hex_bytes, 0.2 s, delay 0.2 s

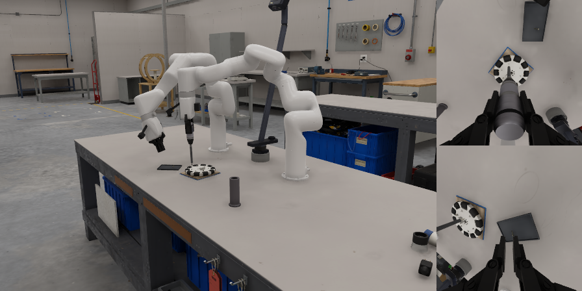R -309 465 1908, 35 91 -21, -76 41 50, 12. L -145 351 1808, 3 100 1, 15 -2 99, 34. Camera 1344, -1 24 97, 100 2 0

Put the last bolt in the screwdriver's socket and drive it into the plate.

7DA7EE8147DA84C9CBDD7800801800800800800FE9
